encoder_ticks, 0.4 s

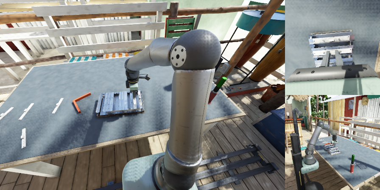R joints 14 21 30 110 -13 53 -63, 493 91 102, 0 1 -100, -100 9 0, 17. Torso joints 380. Base. Camera 10 134 630, 66 -14 -74, -20 -98 0
2205,2285,2392,3298,1901,2647,1335,17,380,0,0,2048

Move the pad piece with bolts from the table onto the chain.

2200,2295,2389,3299,1894,2637,1340,12,380,0,0,2048
